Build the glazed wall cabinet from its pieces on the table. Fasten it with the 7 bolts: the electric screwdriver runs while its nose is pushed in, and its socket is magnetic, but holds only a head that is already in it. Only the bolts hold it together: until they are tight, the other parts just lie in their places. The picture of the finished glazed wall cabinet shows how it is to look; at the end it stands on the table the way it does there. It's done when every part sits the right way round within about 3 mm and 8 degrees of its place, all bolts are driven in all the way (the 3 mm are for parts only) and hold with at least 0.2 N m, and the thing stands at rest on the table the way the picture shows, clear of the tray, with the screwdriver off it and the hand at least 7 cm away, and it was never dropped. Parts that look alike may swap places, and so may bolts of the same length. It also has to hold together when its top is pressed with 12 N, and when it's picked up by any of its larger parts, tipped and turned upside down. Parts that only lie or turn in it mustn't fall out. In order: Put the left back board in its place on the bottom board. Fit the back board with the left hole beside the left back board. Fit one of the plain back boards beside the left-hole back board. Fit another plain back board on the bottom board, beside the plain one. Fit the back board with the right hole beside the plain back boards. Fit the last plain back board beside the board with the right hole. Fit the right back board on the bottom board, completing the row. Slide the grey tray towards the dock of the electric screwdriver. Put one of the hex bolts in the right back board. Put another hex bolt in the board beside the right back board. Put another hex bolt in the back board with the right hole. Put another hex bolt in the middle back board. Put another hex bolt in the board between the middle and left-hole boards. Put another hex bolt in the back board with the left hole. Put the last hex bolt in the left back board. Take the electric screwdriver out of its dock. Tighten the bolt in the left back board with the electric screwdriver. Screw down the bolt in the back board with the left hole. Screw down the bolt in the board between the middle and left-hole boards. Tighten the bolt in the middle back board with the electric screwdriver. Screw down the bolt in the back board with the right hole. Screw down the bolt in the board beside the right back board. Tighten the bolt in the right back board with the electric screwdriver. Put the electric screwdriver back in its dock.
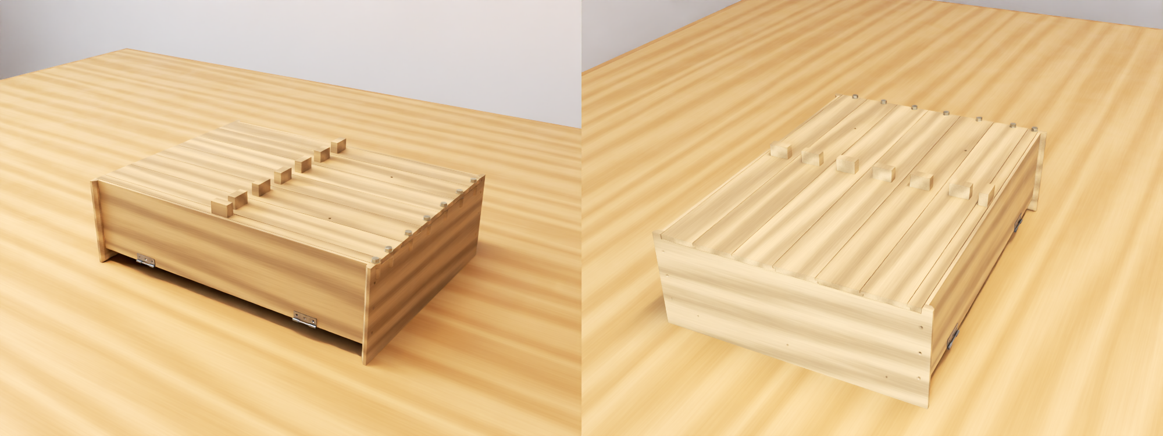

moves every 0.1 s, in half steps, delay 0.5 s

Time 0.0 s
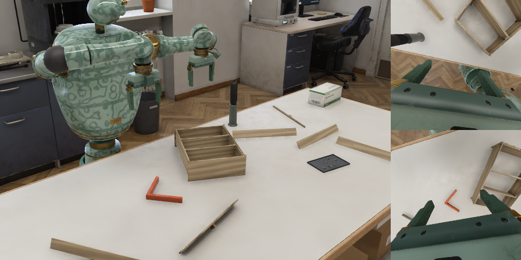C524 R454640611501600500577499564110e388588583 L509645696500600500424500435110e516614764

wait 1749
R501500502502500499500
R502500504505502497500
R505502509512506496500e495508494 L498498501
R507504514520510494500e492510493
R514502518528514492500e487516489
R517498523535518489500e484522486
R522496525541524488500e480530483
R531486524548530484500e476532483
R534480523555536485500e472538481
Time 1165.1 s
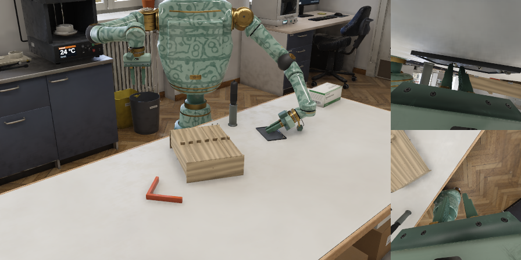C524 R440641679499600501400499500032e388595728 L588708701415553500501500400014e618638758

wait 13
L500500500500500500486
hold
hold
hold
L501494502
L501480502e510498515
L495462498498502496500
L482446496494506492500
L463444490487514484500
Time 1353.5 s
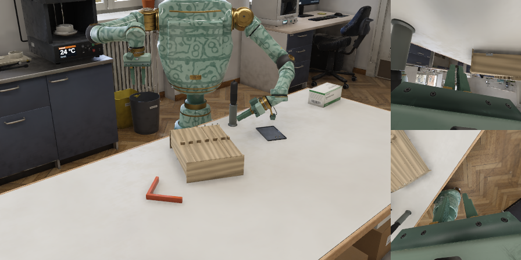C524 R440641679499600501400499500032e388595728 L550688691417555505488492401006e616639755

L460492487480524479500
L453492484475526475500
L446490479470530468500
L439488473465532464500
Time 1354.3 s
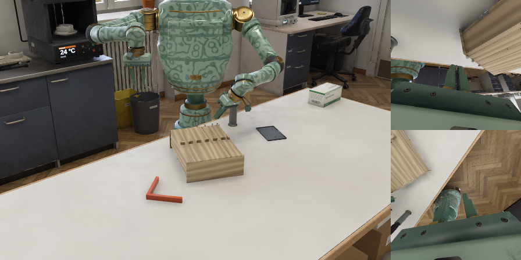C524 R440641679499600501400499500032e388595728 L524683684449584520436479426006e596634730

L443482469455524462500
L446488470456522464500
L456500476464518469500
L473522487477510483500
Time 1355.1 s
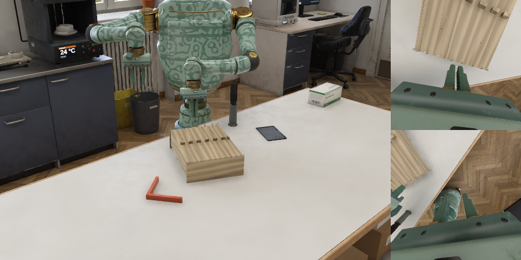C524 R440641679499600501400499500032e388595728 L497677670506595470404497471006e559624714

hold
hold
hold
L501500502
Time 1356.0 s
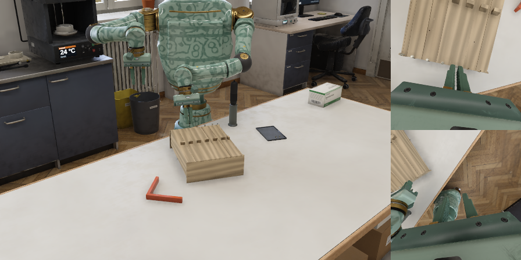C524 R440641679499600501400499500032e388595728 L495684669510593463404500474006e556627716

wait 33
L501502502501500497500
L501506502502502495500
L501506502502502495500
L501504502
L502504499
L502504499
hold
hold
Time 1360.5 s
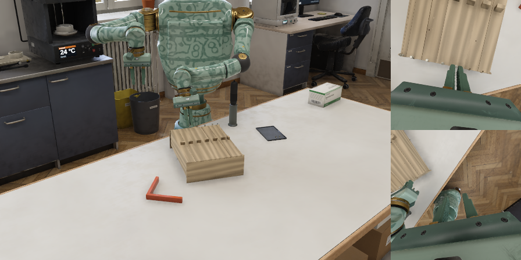C524 R440641679499600501400499500032e388595728 L495686669513593464403503474006e555628716

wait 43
L498498501
hold
L498498501
hold
hold
hold
L500500500
hold
hold
L502502499
hold
L500500500
hold
L499500503
L501502502
hold
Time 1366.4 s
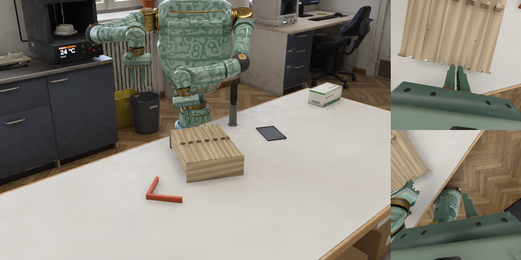C524 R440641679499600501400499500032e388595728 L495686669513593464403503475006e554628716

hold
L500502500
L500502500
L501502502
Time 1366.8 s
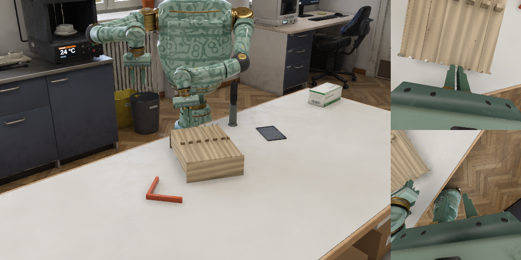C524 R440641679499600501400499500032e388595728 L495686669513593464403503474006e554628716

L501502502
L501504502
hold
L500502500
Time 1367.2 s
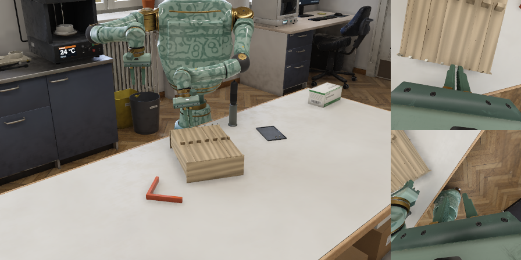C524 R440641679499600501400499500032e388595728 L495686669513593464403503474006e554628717

hold
hold
L501500502
hold
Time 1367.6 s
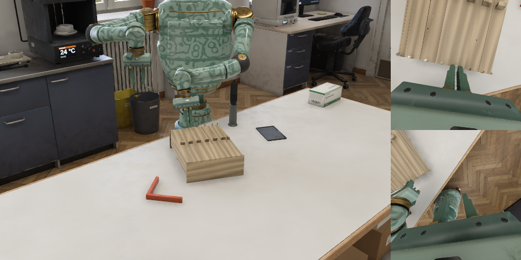C524 R440641679499600501400499500032e388595728 L495688669513593464403503474006e554628717

L499500503
hold
L499500503502500499500
hold
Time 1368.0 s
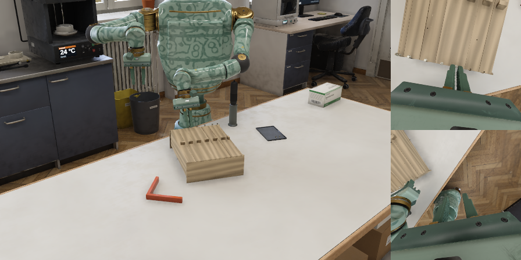C524 R440641679499600501400499500032e388595728 L495688669513593464403503474006e554628717

L501500502
hold
hold
hold
hold
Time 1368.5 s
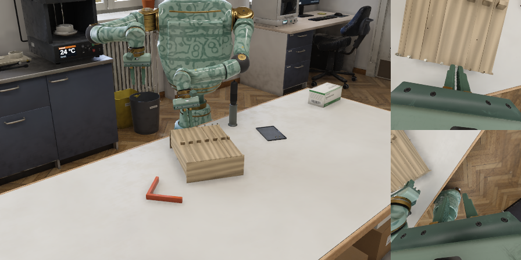C524 R440641679499600501400499500032e388595728 L495688669513593464403504474006e554628717

hold
hold
hold
hold
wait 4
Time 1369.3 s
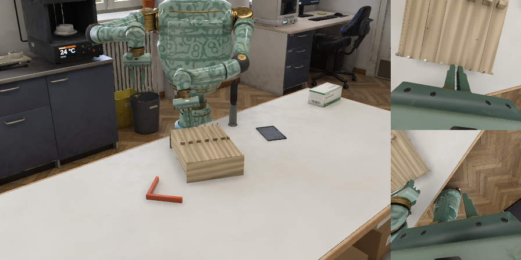C524 R440641679499600501400499500032e388595728 L495688669513593465403504475006e554628717

hold
hold
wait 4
L501500502500500500515
L501500502500498500506
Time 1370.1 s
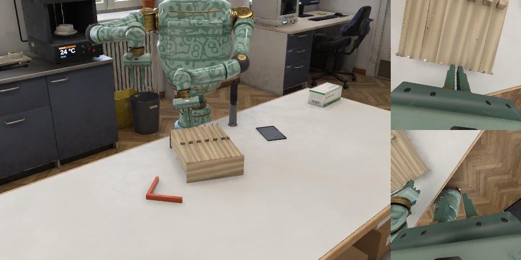C524 R440641679499600501400499500032e388595728 L495688669513593465403504475006e554628717

hold
L500498500500500500500
hold
hold
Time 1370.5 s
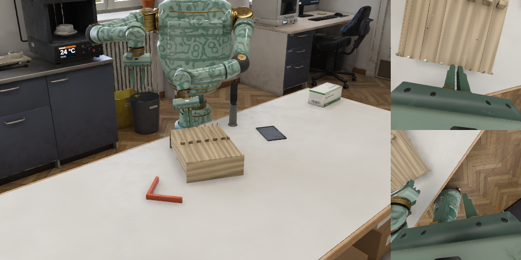C524 R440641679499600501400499500032e388595728 L495688669513593464403504475006e554628717

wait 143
L501496502
L501482502
L503466501501498502500
L510452502504494507500
L522448507508488516505
L539462514516478530500
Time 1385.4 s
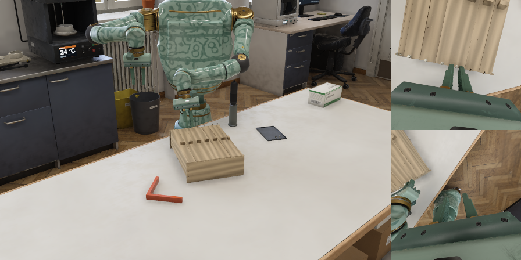C524 R440641679499600501400499500032e388595728 L495688669513593465403504474012e554628717

L555478519522470543503
L562488519525466548500
L562488519526464550500
L562488519525462548500
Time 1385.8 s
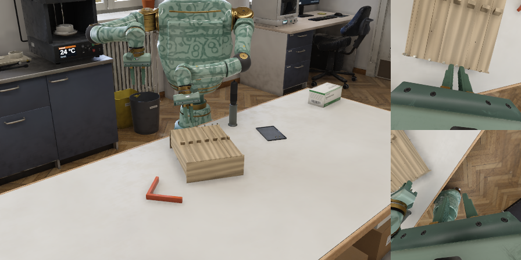C524 R440641679499600501400499500032e388595728 L496681669512593466404502472012e557627716

L565488520524460546500
L565492520524460546500
L561494518522460543500
L557496513519460537500
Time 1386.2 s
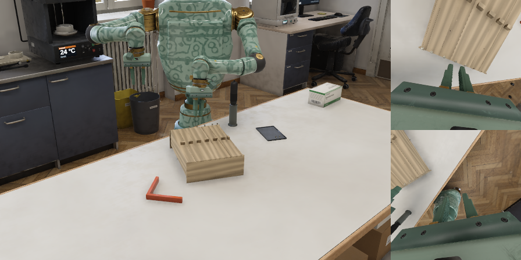C524 R440641679499600501400499500032e388595728 L506675672490597479414481453015e575628717

L551498512517464532504
L543498509513470525500
L538498507511474521500
L545500508513468525500
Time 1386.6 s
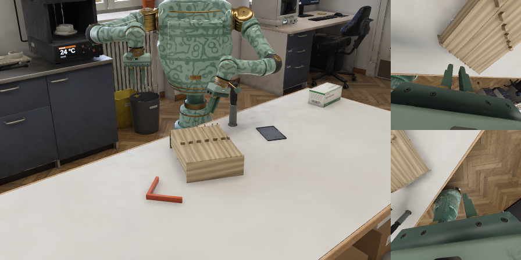C524 R440641679499600501400499500032e388595728 L520673676462592489440466427015e596632728

L557502511515460528500
L572506512516452530500
L576510512514450531500
L573512509512452528500
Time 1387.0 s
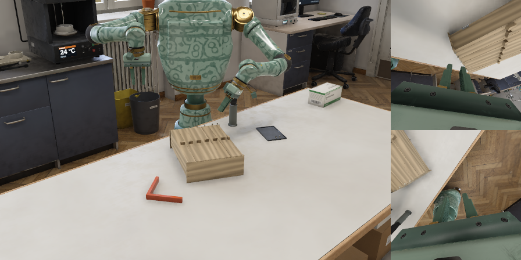C524 R440641679499600501400499500032e388595728 L532672679443581487473466410019e611634742

L565512507509456522503
L552510504508462516500
L545510504506468512500
L552516504505464513500
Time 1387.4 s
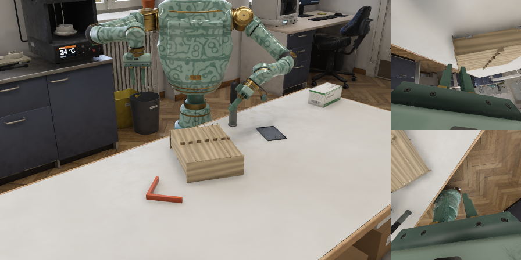C524 R440641679499600501400499500032e388595728 L543673681434571478503473404019e619634753

L569522507506456515500
L584528510507446517500
L597534513504440516500
L600538513499440512505e499506571
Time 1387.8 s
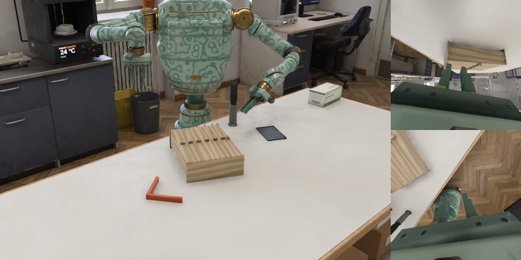C524 R440641679499600501400499500032e388595728 L557675682432562461538484409022e627631767

L599540512497442508504e461560590
L600544511498442505500e422600602
L597550513499446503500e398608590
L570556513501460502500e402590558
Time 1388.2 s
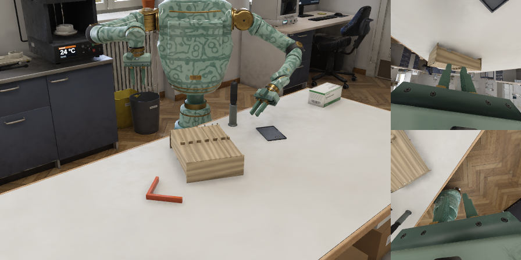C524 R440641679499600501400499500032e388595728 L573681684444557440571495429022e633624780

L539560509500476500500e419568527
L515552503e445546506
L504540503
L501520502
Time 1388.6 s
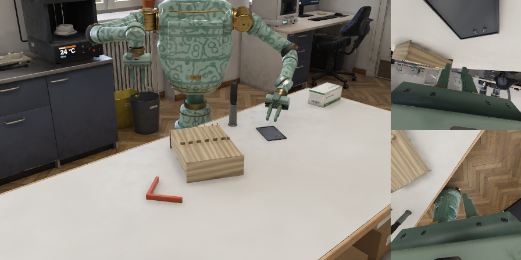C524 R440641679499600501400499500032e388595728 L591688685466553423591500459026e626634794

hold
L498500501
hold
hold
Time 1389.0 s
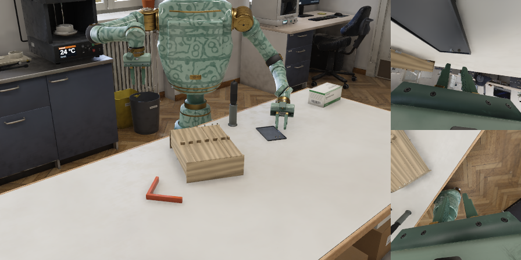C524 R440641679499600501400499500032e388595728 L602700687481553417598501478026e610649801

hold
hold
hold
hold
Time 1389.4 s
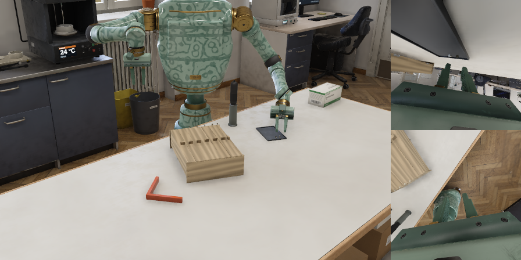C524 R440641679499600501400499500032e388595728 L602702687482553417598500478026e610649801

L500500500
Le508494498
Le526482493
Le536474490
Le533474490
Le520482492
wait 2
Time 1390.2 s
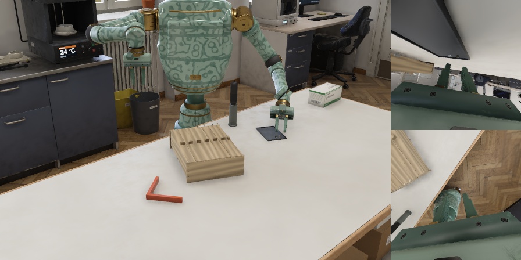C524 R440641679499600501400499500032e388595728 L602702687482553417598500478026e610649801

hold
hold
hold
hold
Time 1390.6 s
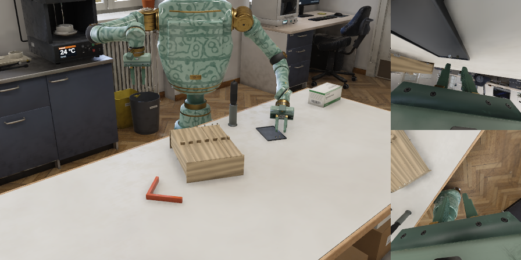C524 R440641679499600501400499500032e388595728 L602702687482553417598500478026e616644799

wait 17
L500500500500500500488
L498506501
L498514501
L498520501
L500518500e491510496
L498516501
L498512501500498500503
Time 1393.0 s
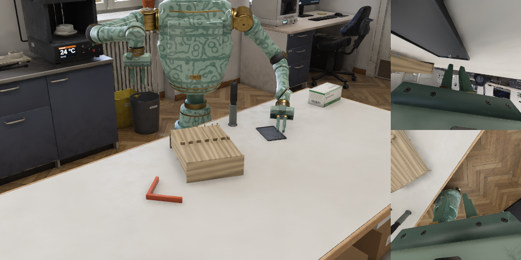C524 R440641679499600501400499500032e388595728 L602703687481553417598500478014e616644799

L500508500
L500506500500500500497e496504497
hold
L500502500
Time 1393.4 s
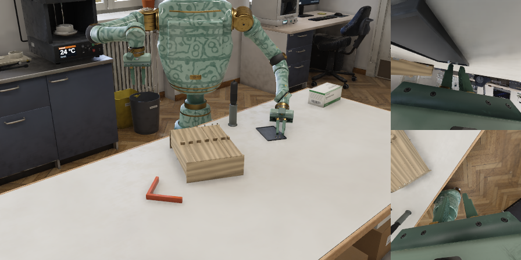C524 R440641679499600501400499500032e388595728 L601707687481553417598500478014e615645798

hold
hold
hold
hold
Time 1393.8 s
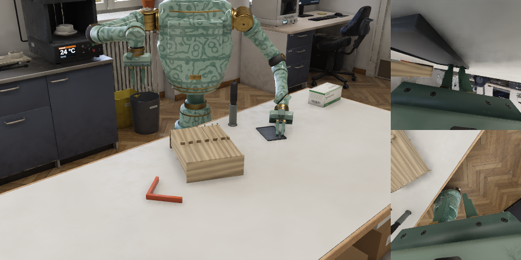C524 R440641679499600501400499500032e388595728 L601708687482553417598500479013e614646797

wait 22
L501502502500500500487
hold
hold
L498502501
L498498501
L498484501e482512514
L496464500502502499500e472518524
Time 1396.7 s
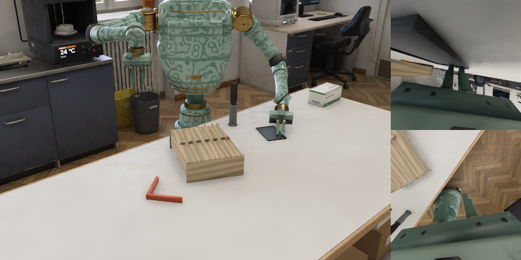C524 R440641679499600501400499500032e388595728 L601708687482552417598500479006e615646797

L487446500502506499500e467520524
L467438497504512498500e469520514
L438440489507524496500e488512490
L414448486511536494500
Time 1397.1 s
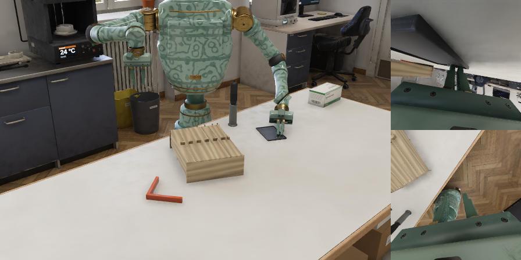C524 R440641679499600501400499500032e388595728 L601708687482553417598500479006e614646797

L405454487512540494500
L402458490511544492500
L400458489510546488500
L401462488507548487500
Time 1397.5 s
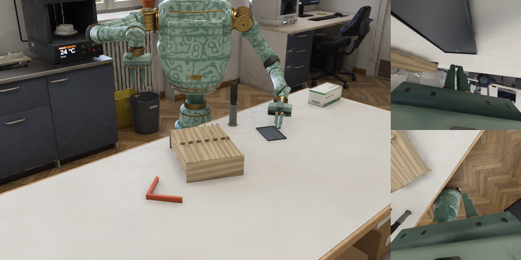C524 R440641680499600501400499500032e388595728 L594695687475556421595499469006e608651801

L409466489504550487500
L419472493502548487500
L435478493501540488500e496496437
L444482493499536489500
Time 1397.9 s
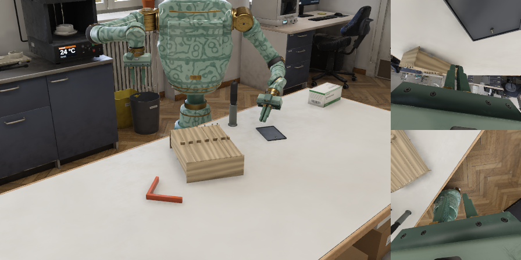C524 R440641679499600501400499500032e388595728 L576687684459563434584497445006e612649793

L440484493496538488500
L433484492493544483500
L423482491493550479500
L418482489492554475500
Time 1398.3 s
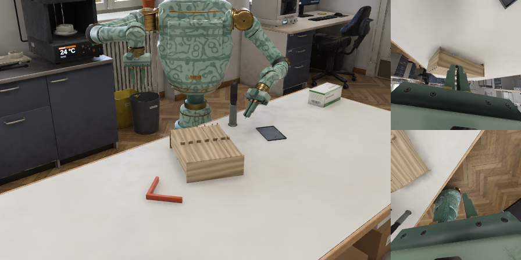C524 R440641679499600501400499500032e388595728 L557680682446570453558491419006e615647774

L422484489489552474500
L431486489489548474500
L443490491489540479500e451492440
L453492493490534481500
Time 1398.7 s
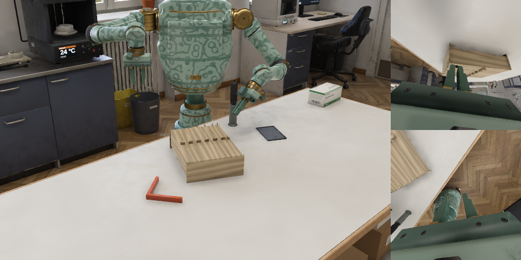C524 R440641679499600501400499500032e388595728 L542676680442575469527482406006e610646759

L453496493489534479500
L448496491487536475500
L442498488484542470500
L436498486481544465500
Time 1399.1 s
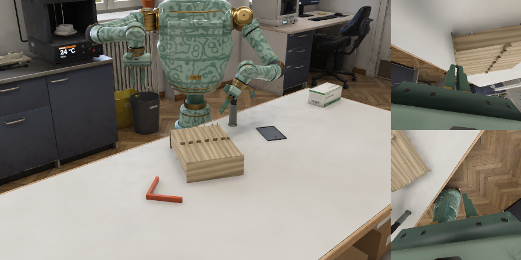C524 R440641679499600501400499500032e388595728 L527674677448584482489473404006e600644742

L435500484481544463500
L435500484480544461500
L438502485479544459500
L440504484477542460500
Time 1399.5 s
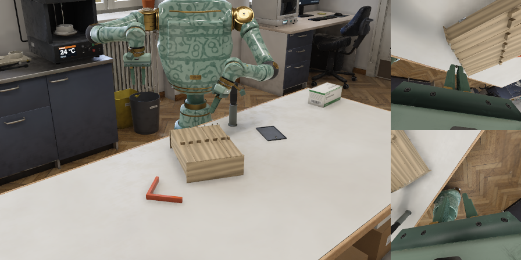C524 R440641679499600501400499500032e388595728 L516673675460591487458469415006e589641731

L442506483476540458500
L441508481476538458500
L443516482478536462500
L452524487483530468500
